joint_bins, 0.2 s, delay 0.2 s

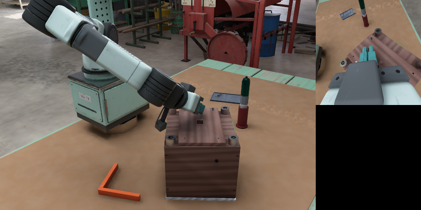R joints 62 63 58 103 2 51 -108, 452 -37 228, 0 81 -59, 100 0 0, 6. Camera 890 -694 634, -61 66 -45, 75 66 -4

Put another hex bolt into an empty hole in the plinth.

105 103 112 120 112 128 150 1
